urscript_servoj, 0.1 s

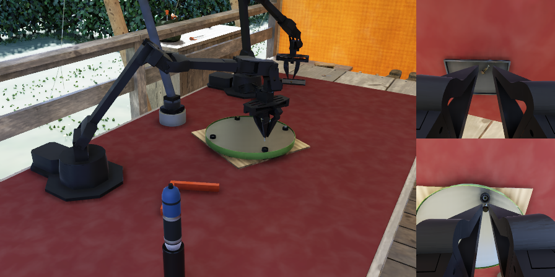R joints 48 39 57 0 84 69, 416 -73 86, 0 0 -100, -36 -93 0, 8. L joints -60 -9 138 0 50 -132, 182 683 38, 0 0 -100, -95 -31 0, 20. Camera 879 -1085 589, -50 75 -43, 83 55 0
servoj([0.8413, 0.6834, 0.9984, -0.0021, 1.4636, 1.2107]) # right
rq_move(223) # right
servoj([-1.0536, -0.1488, 2.4119, 0.0046, 0.8767, -2.3120]) # left
rq_move(176) # left

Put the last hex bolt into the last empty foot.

servoj([0.8412, 0.6837, 1.0037, -0.0021, 1.4557, 1.2107]) # right
rq_move(242) # right
servoj([-1.0551, -0.1435, 2.4167, 0.0059, 0.8648, -2.3166]) # left
rq_move(202) # left
